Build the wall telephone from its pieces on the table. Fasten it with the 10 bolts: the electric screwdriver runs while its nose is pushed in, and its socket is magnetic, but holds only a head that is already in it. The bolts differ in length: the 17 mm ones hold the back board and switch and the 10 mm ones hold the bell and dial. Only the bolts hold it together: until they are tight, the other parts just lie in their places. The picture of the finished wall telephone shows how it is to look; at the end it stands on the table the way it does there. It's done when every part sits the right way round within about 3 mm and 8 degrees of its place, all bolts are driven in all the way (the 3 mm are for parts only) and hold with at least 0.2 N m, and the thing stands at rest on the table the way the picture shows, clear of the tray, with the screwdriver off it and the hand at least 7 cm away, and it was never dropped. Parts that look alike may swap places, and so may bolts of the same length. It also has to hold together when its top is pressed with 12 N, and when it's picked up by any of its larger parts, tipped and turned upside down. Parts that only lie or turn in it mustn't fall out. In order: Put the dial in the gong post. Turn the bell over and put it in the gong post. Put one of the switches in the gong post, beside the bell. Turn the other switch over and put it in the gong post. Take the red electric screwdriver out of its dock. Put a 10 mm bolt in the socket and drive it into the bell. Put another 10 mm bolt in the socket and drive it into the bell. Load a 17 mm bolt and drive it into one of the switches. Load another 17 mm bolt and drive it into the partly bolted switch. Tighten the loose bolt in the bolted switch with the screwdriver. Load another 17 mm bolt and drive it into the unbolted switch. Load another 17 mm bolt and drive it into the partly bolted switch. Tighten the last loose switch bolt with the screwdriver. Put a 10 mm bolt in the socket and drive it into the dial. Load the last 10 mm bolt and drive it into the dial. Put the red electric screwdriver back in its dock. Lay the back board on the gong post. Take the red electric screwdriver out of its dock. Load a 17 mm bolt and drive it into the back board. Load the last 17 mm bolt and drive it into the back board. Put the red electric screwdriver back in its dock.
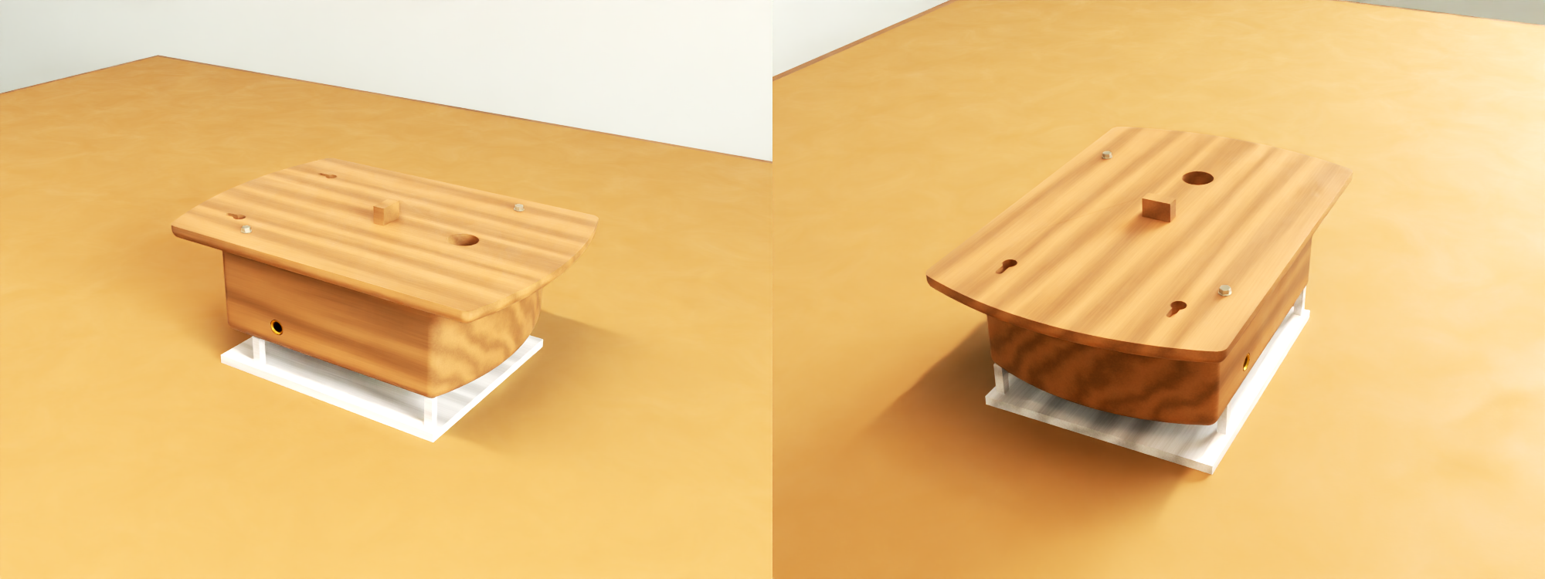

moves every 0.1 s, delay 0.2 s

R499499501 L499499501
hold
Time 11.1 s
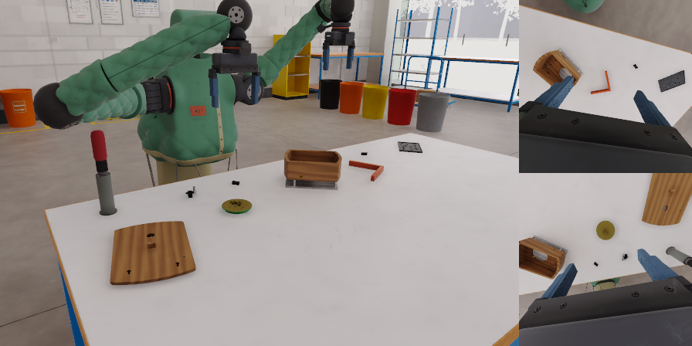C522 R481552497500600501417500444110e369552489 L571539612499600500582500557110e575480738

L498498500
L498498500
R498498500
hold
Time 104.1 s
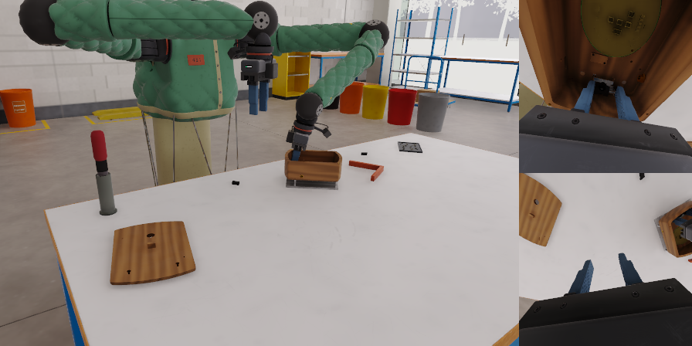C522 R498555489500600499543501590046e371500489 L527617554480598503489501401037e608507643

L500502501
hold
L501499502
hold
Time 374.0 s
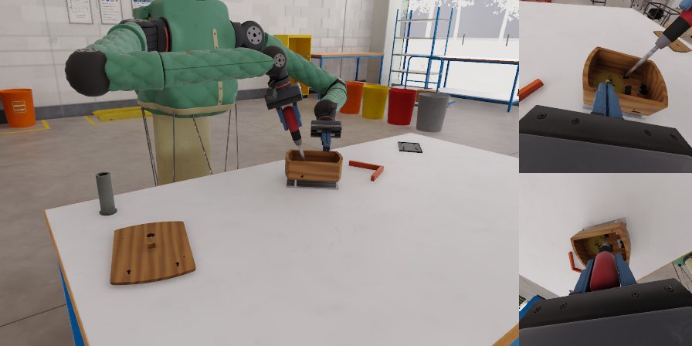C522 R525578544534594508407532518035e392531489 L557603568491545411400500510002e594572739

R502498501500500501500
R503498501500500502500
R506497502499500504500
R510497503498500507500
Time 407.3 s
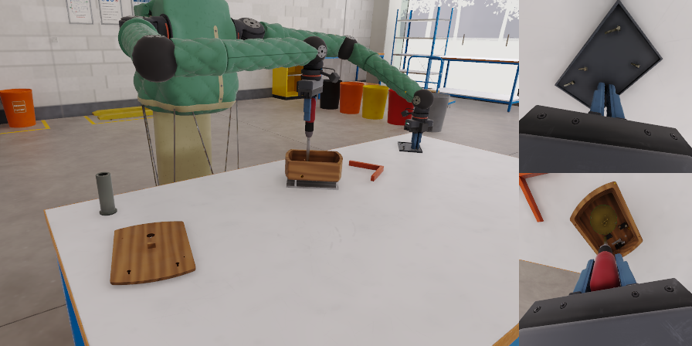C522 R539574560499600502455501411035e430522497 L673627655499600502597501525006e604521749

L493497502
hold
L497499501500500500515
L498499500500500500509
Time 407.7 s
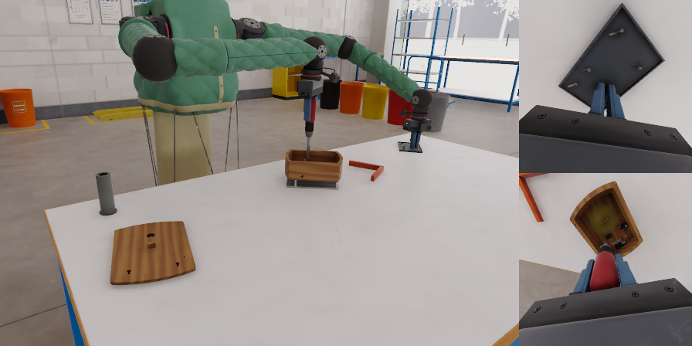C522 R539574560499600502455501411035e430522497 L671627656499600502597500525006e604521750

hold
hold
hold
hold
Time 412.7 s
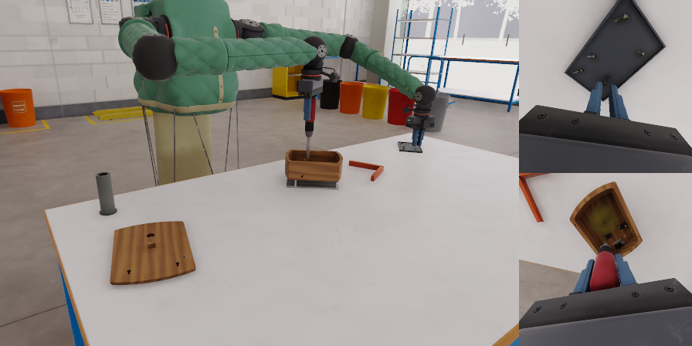C522 R539574560499600501455501411035e430522497 L672623651499600502597501524012e605520747

L498504500500505500500
R498498500 L498504500500504500500
R499499500 L498504500
L499503500
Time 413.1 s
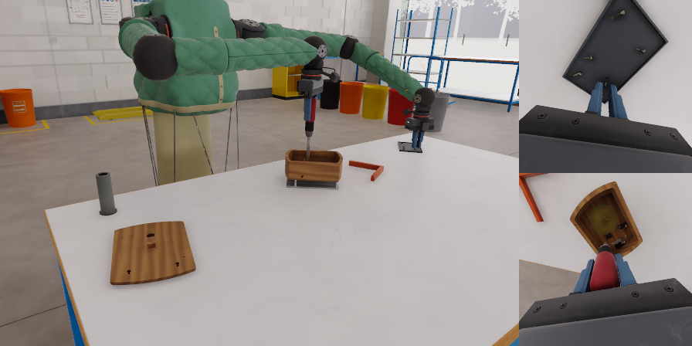C522 R539574560499600501455501411035e430522497 L672625650499600502598500518012e606521746

L499501501
L499500501
hold
hold
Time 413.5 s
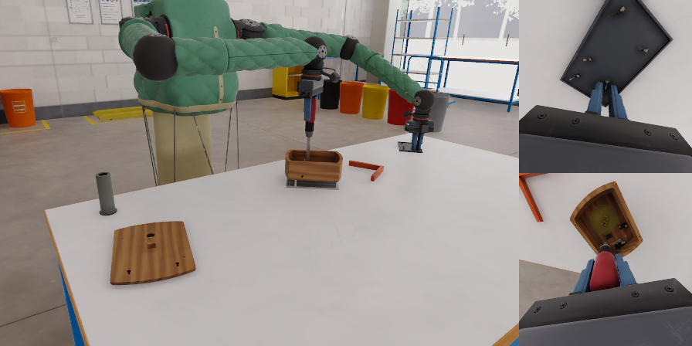C522 R539574560499600501455501411035e430522497 L672627650499600502599500516012e606521746

hold
hold
hold
L499499500500500500488
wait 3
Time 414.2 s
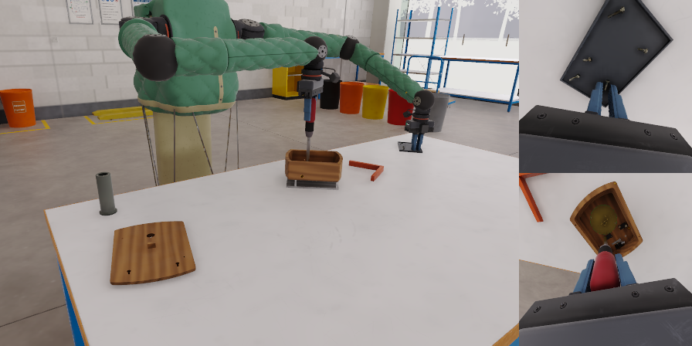C522 R539574560499600501455501411035e430522497 L672627650499600502599500516005e606521745

hold
hold
hold
hold
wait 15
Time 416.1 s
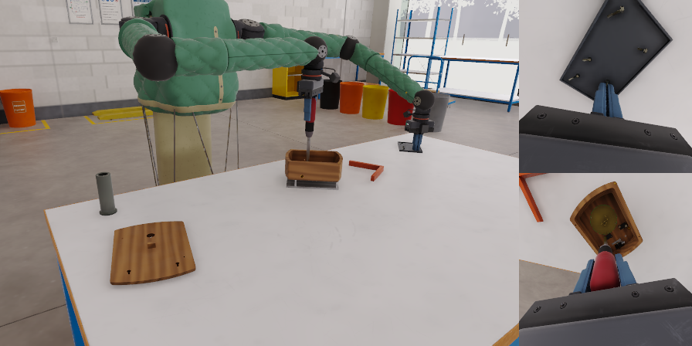C522 R539574560499600501455501411035e430522497 L672627650499600502599500516002e606521745

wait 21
L498498500
R498499500 L498495500
L498490501
R498501500 L496483499499502500500
R498502501 L493477496498506499500
R498503501 L486477491497513499500
L479481486495520499500
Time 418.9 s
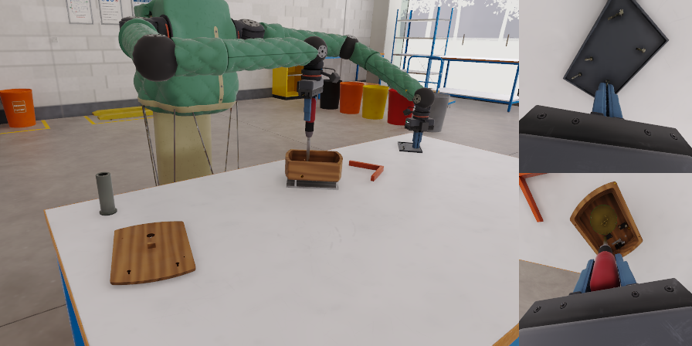C522 R539574560499600502455501411035e430522497 L672624650499600502599501515002e605520747

R499502500 L473485481493527498500
L469491479492530497500
L467493478491532496500
L467492477491532496500
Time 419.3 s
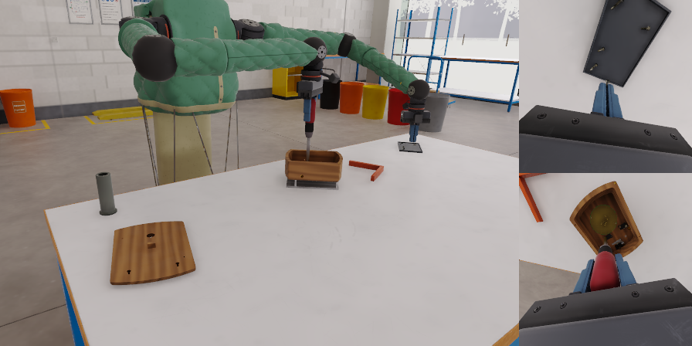C522 R539575560499600501455501411035e430522497 L664616644501600494599498485002e604518751

L467492477491531496500
L466493477491530495500
L465493476490531493500
R499502501 L465493477490531493500
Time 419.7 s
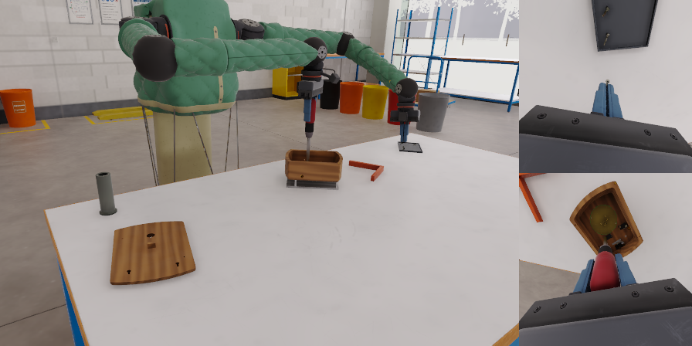C522 R539575560499600501455501411035e430522497 L650614633502598481580487442002e602517754

L466492478490530492500
L467492478490529492500
L467492478490529491500
L466492477490529490500
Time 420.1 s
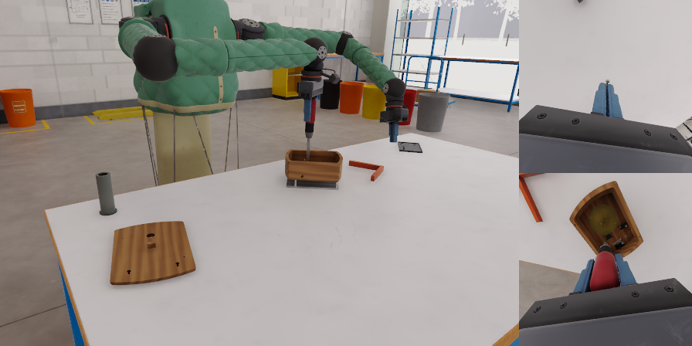C522 R539575560499600501455501411035e431522497 L635611622500594467543470415002e601516755

L465491477490528490500
L465491478489527490500
L464492478488528489500
R498502501 L466493478488527489500
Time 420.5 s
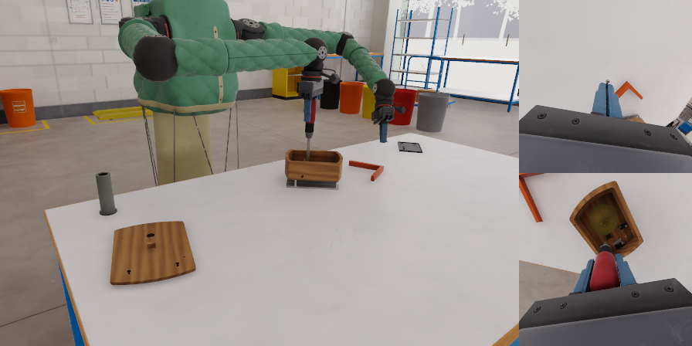C522 R539575560499600501455501411035e431522497 L621608611496589454499454411002e602517755

L466492477488526488500
L466492478488525487500
R499501500 L465492478487525487500
L464492478487524487500e507507484
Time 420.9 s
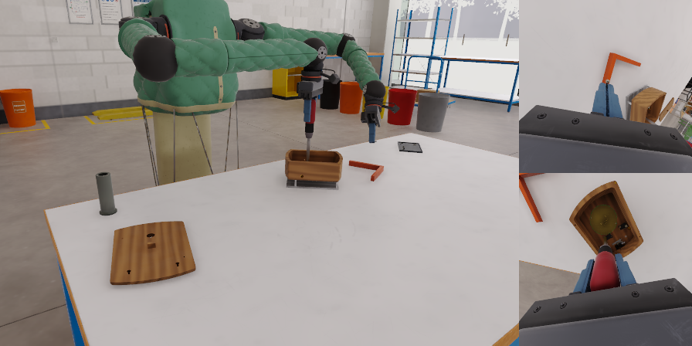C522 R539575560499600501455501411035e431522497 L606605601490581442455444430002e603519752

L466492479487523487500
L466491478486523486500
L465492478485522486500
L465491478485521486500
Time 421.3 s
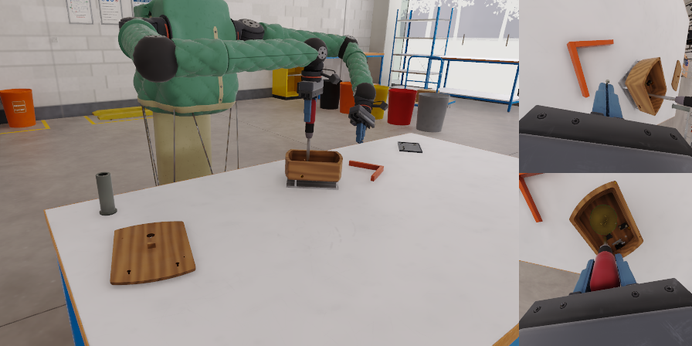C522 R539575560499600501455501411035e431522497 L591602591482572433423447464002e605522747

R498502501 L465491479485520485500
L464492479484520485500
R499502501 L465492479483519485500
L465492479483518485500e506513475
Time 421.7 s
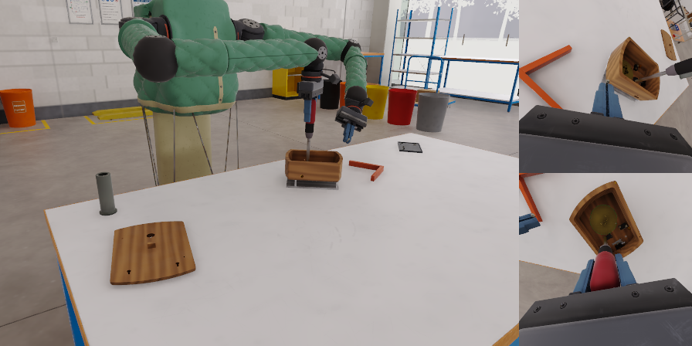C522 R539575560499600501455501411035e431523497 L576599581474561425407463503002e607526741

L469496482485516486500
L474500485488512489500
L481506490492508493500
L488511494495505496500
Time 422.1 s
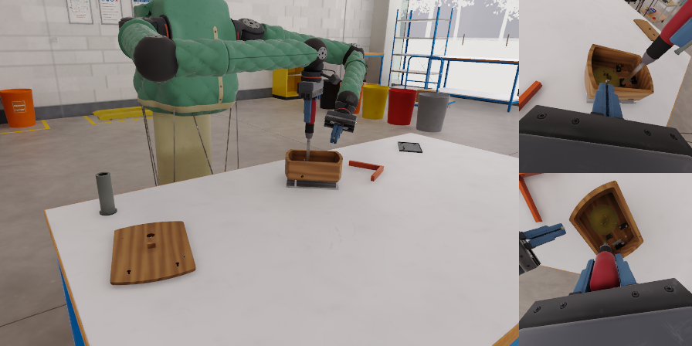C522 R539576560499600501455501411035e431522498 L563597572465550421407490535002e610531732

L493511498497502498500
L497508500
R498499500 L498505500
R498498500
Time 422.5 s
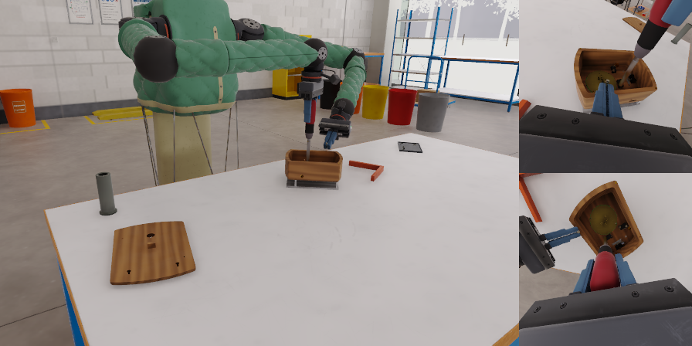C522 R539576560499600501455500411035e431522498 L557602569462545420410500543002e610536728

L497501500
hold
hold
hold
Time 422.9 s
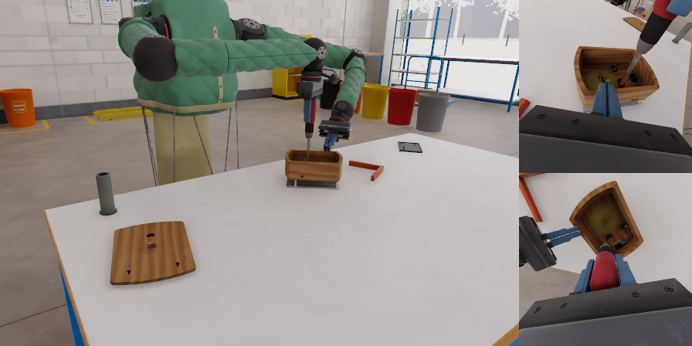C522 R539575560499600501455501411035e431522497 L557603569462545419410500543002e610536728

hold
hold
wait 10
R499497501
R499493501
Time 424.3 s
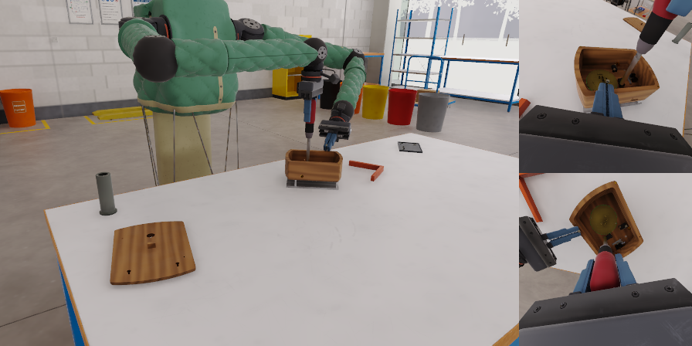C522 R539575560499600501455501411035e431522497 L557603569462545419410500543002e610536728

R499483501
R499470500
R498463500
R498457501
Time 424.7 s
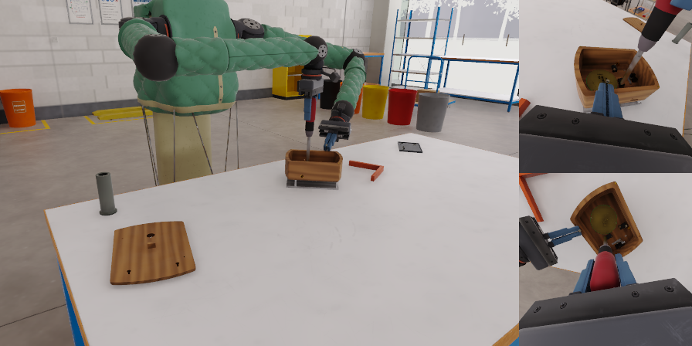C522 R539573560499600501455501411035e431521497 L557603569462545419410500543002e610536728

R499453501 L497500500
R500451501 L497496499
R501454500 L496491497498501498500
R505457497500499500500 L495484493493501496500
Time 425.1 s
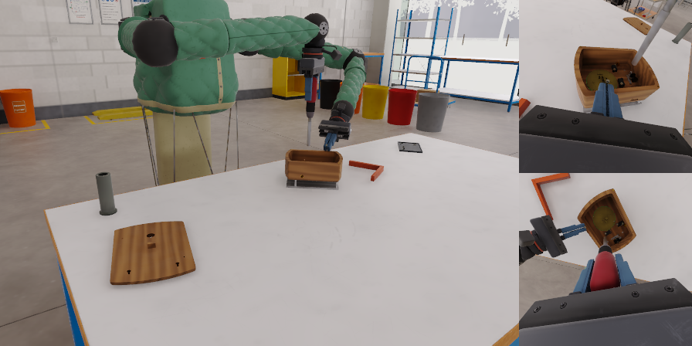C522 R539555560499600501455501411035e432511497 L557603569462545419410500543002e610536728

R509468496500498500500 L494483491490501495500
R510483496500497499500 L493486490489501495500
R510493494500497499500 L492489489489501495500
R510495494500497500500 L491489489488501494500
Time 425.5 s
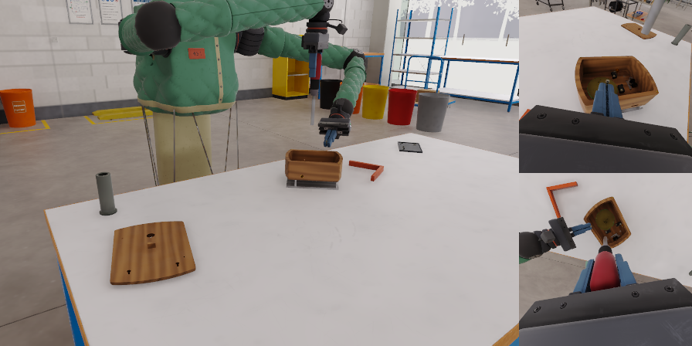C522 R542538559499600501456501410035e434502498 L557598566463540416411508544002e610536727

R509496495499498500500 L491490490489502494500e495526496
R506498497 L491491491491502496500
R503500499500499500500 L492491493492501497500
R502501499 L493492493492501496500
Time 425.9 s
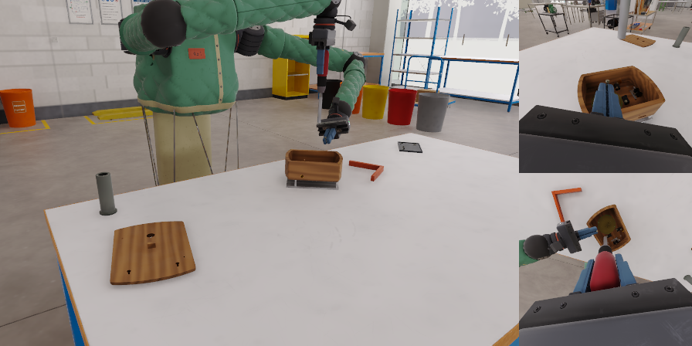C522 R547536557499600501460501408035e437501500 L555594562463529412413523544002e609542726

R501502498500499499500 L494493493492501497500
R502502498 L494493493492501497500e485540501
R502502498500499500500 L494493494492501497500
R501502499 L494489492491501496500
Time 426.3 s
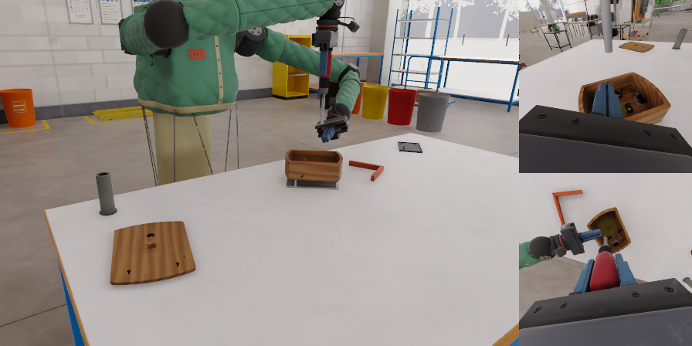C522 R549538556500600501461501408035e438502500 L553592559462520410416533543002e604556728

R499502500 L494487492490501496500e474552499
L495488495493501497500
R498499501 L497492498
L498494499
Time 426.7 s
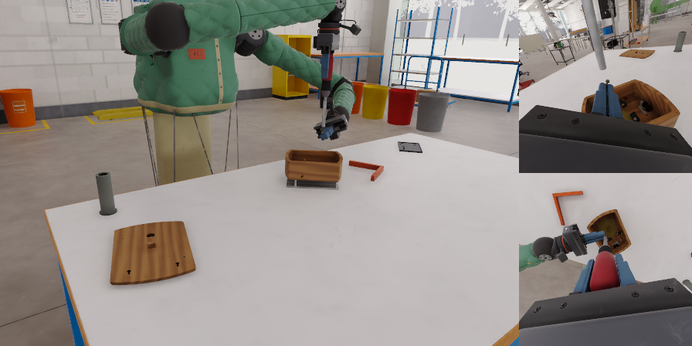C522 R550540555499600501462501407035e439503500 L552588556461510408419543539002e597572729

R499498500
hold
hold
hold
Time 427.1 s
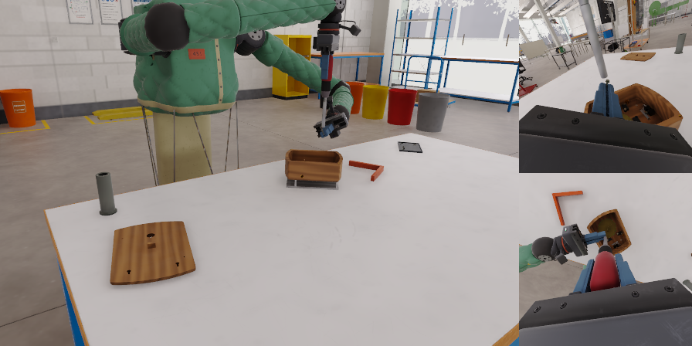C522 R550540555499600501462501407035e439503500 L551586555461508408419544538002e596574729

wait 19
L499497500499500500500
L499495500
L499495500
L500493500
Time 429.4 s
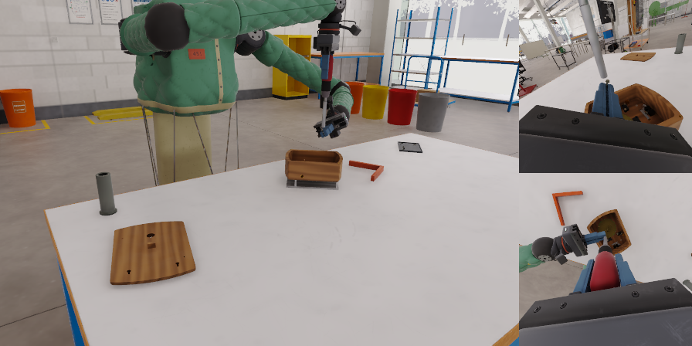C522 R550540555499600501462501408035e439503500 L552586555461508408419545538002e595575729

L500494500
L500495500
L500496500
L500497500500500501500
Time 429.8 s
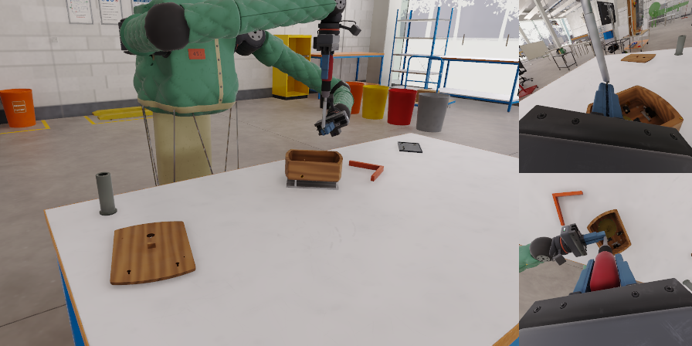C522 R550540555499600501462501408035e439503500 L552584555461507408419545538002e596574729

L499497499502500505500
L498498500504500509500
L497498501507500513500
L496498502508500517500
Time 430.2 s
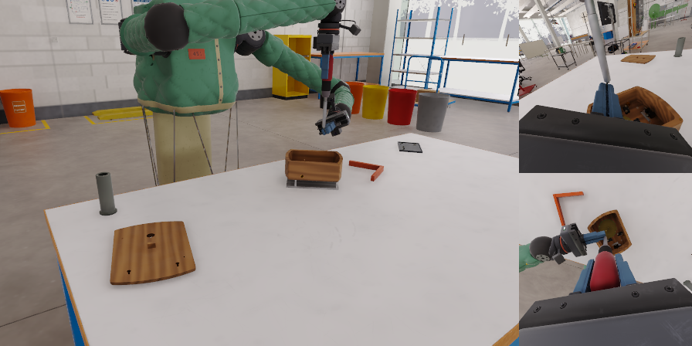C522 R550540555500600501462501408035e438504500 L553584555461507408418541539002e596574729

L495498502509500518500
R498499501500503501500 L495498502508501517500
R498498501499514500500 L496498501507501513500
R498498501499526500500 L497498501505500510500
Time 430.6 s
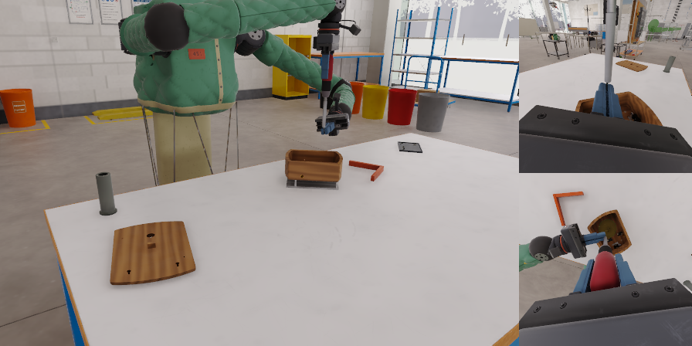C522 R550540555500600501462501407035e439504500 L552584555459508409411516542002e598571729

R498498500500534500500
R498498500500537500500
R499497500500539500500e504496502
R499497500500539500500 L499498500500500500500
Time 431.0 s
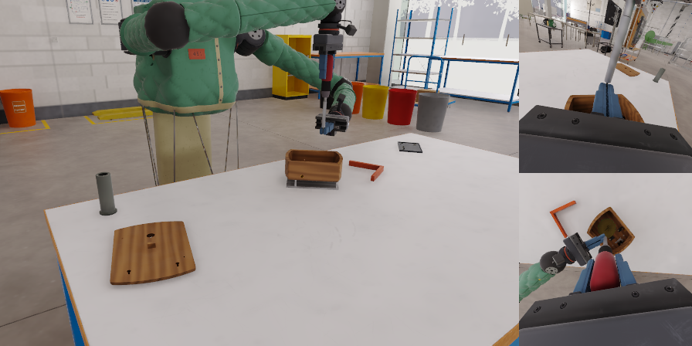C522 R550540556500600501433501426035e439503500 L551584556457508410410499543001e598570728

R499498501500538500500
R499498501500538500500
R499497500500534500500
R499497500500528500500
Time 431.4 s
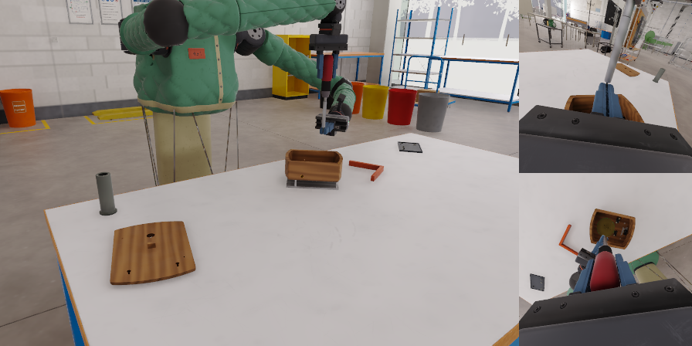C522 R550540556501600501403501477035e438501500 L551584556457508410410499543002e598570728

R499498501500511500500
R499498501500497500500
R498497501500495500500
hold
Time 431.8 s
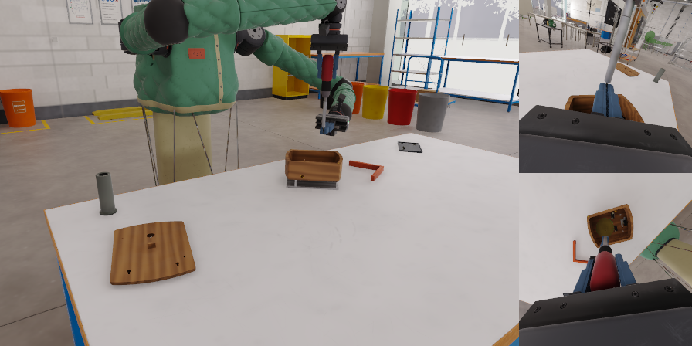C522 R551540557501600501401500514035e439500501 L551584556457508410410499543001e598570728

hold
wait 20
L498498500500500500514
L498498500500500500510
hold
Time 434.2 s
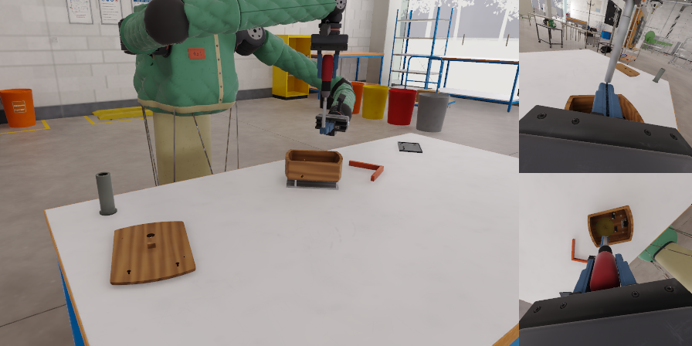C522 R551540557501600501400501510035e439500501 L551584556457508410410499543002e598570728

hold
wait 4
L499499502
R499498500 L501501505
R499497500 L506503510502500500500
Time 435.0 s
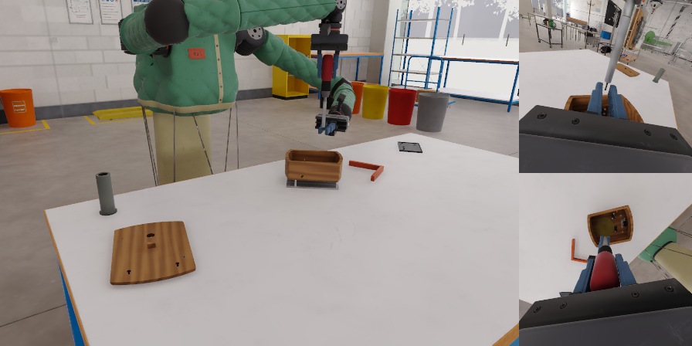C522 R551540557500600501400500510035e439500501 L551584556457508410410499543012e598570728

R497495501 L513505518505500501500
R495495501 L522506525508499501500
R491500500 L530510532513499502500
R486508500 L534510533516499503500
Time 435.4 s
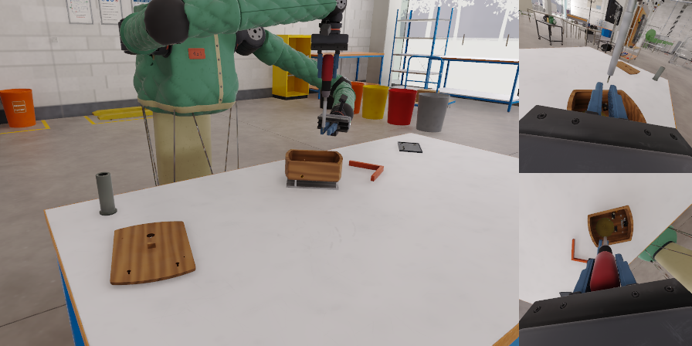C522 R551540557500600501400500510035e439500501 L554585560457511410410497543012e598568733

R481520500 L539510534518497503500
R479528501 L540511533519496504500
R479531501 L542510534520495504500
R483531502 L542509535521493504500
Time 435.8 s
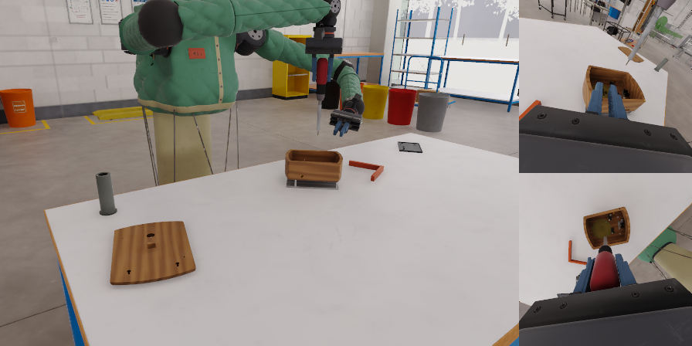C522 R546544557501600501400500510035e434503498 L569590574459529414409484538012e601547744

R489528501 L540509535521492504500
R492526502 L541510537521490504500
R494522501 L539510536520489504500
R495518501 L539510536519487505500
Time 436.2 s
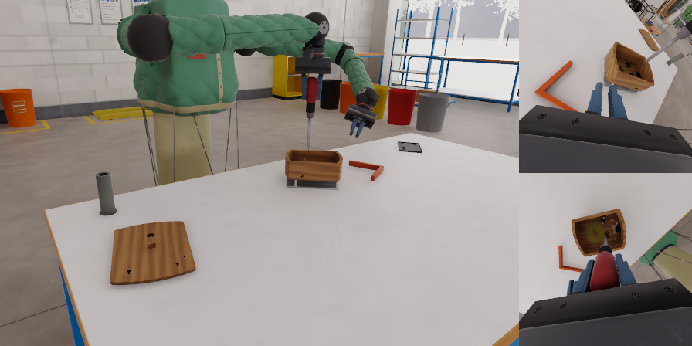C522 R539559557501600501400500510035e428511496 L588595590464552422408467521012e602528753

R496514501 L540509536519486505500
R496509501e503505501 L539509535519485504500
R497505500 L540509536519484504500e498494503
R498501500 L541508536519482504500
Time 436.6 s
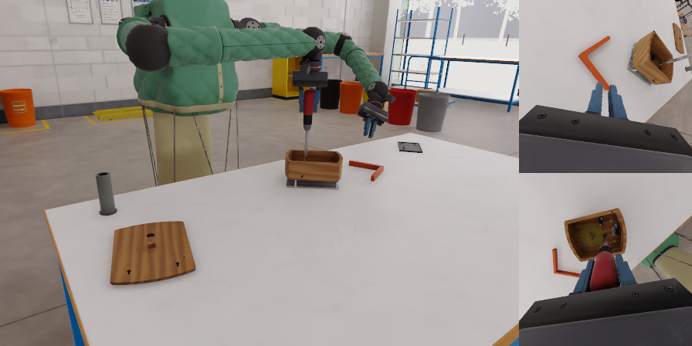C522 R537568557500600501400500510035e427516496 L606601606473570434410458492012e600517759

R499498500 L541507536518481504500
L541509537517480504500
L541507536517479503500
L540508535516479502500
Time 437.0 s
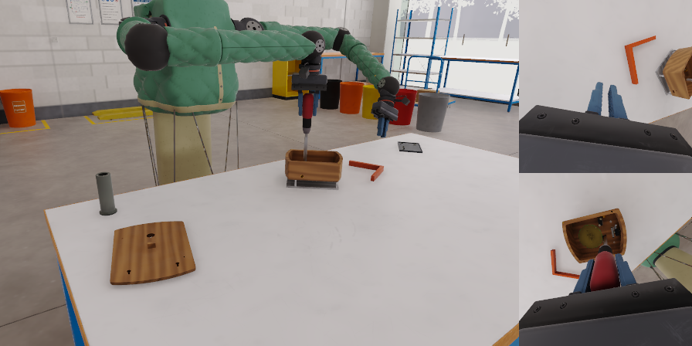C522 R537571557500600501400500510035e427516495 L625605622483585450420458457012e598511762

L540508535516477502500
L540507536515476502500
L540508536514475502500
L540508536514474501500
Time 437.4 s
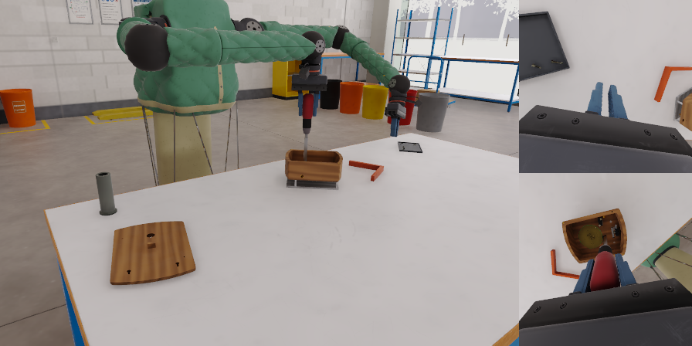C522 R537570557500600501400500510035e427516495 L643609638492594468442469424012e597510763

L539508536513474500500
L538508535512474500500
L535509531511475499500
L529511526509478499500
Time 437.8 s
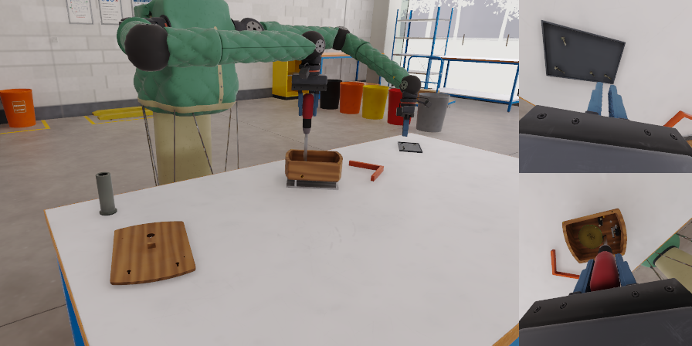C522 R537570557500600501400500510035e427516495 L662613655499599486478486404012e598511762

L519513518506485499500
L511513511504491499500
L504510505
L500506501
